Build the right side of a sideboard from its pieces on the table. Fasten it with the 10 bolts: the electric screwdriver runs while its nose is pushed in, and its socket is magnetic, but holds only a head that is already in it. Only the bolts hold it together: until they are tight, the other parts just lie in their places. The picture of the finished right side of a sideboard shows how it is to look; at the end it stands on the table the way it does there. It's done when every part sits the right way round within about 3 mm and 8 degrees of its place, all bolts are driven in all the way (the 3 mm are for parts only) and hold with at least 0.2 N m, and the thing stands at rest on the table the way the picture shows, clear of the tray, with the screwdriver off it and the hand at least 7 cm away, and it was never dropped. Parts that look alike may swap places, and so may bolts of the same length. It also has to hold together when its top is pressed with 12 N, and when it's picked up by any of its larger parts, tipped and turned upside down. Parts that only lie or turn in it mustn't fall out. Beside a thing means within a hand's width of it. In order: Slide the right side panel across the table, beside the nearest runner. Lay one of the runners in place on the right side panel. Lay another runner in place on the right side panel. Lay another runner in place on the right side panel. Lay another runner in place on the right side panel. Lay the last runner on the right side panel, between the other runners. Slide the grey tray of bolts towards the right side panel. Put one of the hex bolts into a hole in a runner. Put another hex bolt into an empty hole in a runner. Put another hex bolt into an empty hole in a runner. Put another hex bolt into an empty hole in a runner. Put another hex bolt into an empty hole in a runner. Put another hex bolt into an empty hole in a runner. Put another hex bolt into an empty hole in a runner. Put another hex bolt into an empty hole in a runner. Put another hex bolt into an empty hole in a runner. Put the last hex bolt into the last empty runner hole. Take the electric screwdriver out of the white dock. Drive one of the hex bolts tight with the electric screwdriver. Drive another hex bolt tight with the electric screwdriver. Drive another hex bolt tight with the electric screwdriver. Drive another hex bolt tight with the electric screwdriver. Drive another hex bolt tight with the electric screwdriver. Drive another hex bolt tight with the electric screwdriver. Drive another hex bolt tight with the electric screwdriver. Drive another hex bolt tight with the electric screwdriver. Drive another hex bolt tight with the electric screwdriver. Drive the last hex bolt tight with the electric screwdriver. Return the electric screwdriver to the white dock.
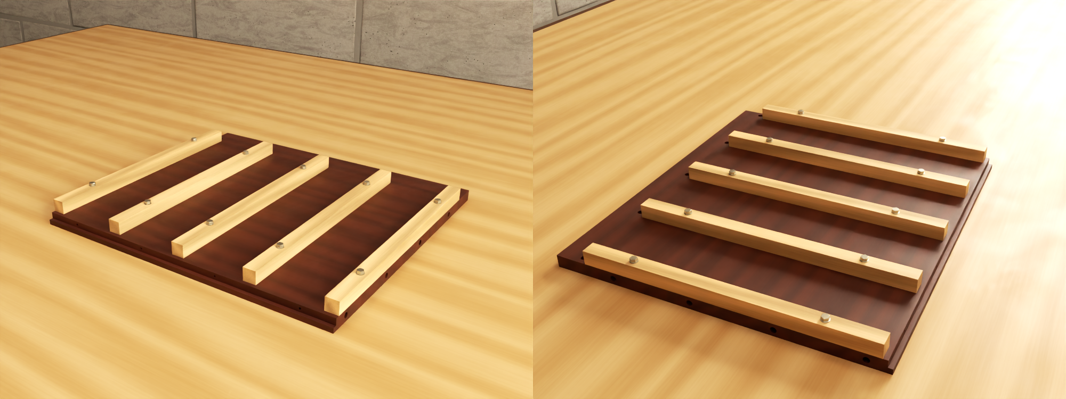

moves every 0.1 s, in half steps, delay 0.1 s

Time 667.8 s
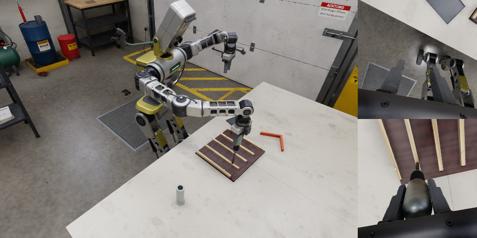C539 R577703455499600500574500568035e506652464 L582673592501600501448501414044e572641659

hold
hold
hold
hold
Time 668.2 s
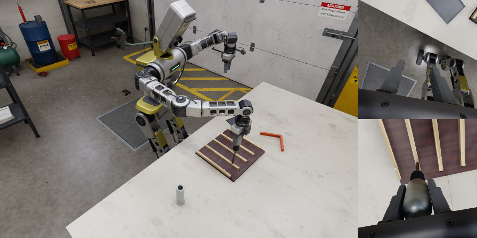C539 R577703456500600500574500568035e506652464 L582673592501600501448501414044e572641659

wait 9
R498510499
R500502500
R503496499501498503500
R503496499499492502500
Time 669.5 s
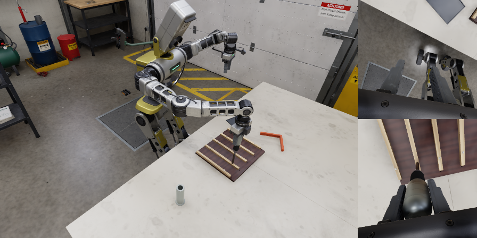C539 R577702455499600500574500568035e506651464 L582673592500600501448501414044e572641659

R500494500500490500500
R500486500
R498474499
R497464498
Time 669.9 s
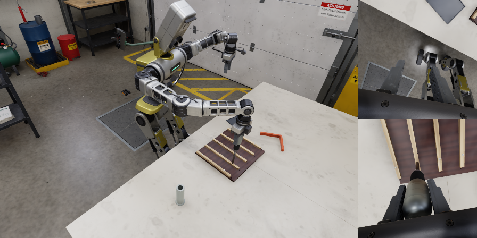C539 R577702455499600501570500571035e506651464 L582673591500600501448501414044e572641659

R487468487
R469482460500504500500
R454496443500506500500
R454500443500506500500
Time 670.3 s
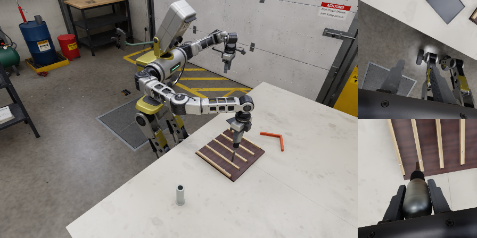C539 R573696449499600500572501570035e501648460 L582673591500600501448501414044e572641659

R462504456500504500500
R475508472500504500500
R486510486
R495506497
